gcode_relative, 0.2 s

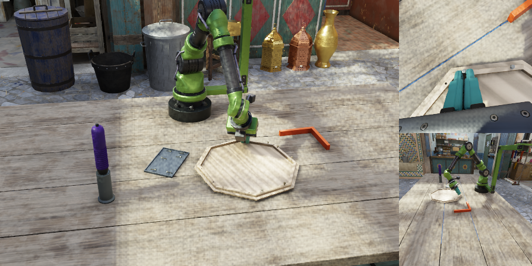R 281 151 794, -52 28 -80, 42 90 4, 6. Camera 1481 -205 1527, -86 14 -50, 16 99 1

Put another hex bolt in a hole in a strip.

G91 G1 X0.4 Y0.9 Z-0.3 A0.0 B0.0 C0.0 S0.1
